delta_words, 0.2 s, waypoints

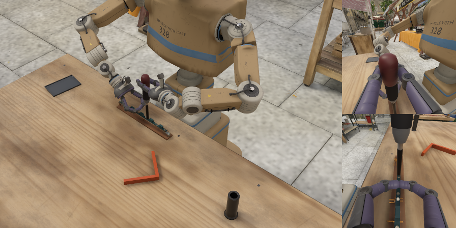R -144 1122 1268, 64 51 -58, -68 0 -74, 0, tips 0 -6 130, 0 5 130. L -104 956 1263, -47 14 87, 88 -1 47, 13, tips 0 -8 150, 0 -37 157. Base. Camera 1178, -1 67 74, 100 1 0

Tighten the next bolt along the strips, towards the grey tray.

R right 1 tipaway 0t500501499i500496498 L right 3 near 1 cw 9 close 12t506450458i493562483 B500500500
